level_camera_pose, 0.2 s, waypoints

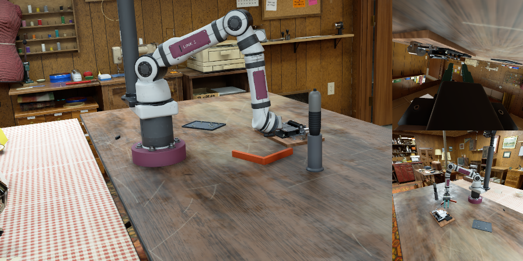R 229 395 1531, 24 31 92, -97 8 23, 21. Camera 450, -2 25 97, 100 7 0
R557599633524531592403508523021

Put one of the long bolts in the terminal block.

R553598634511530595401512508022
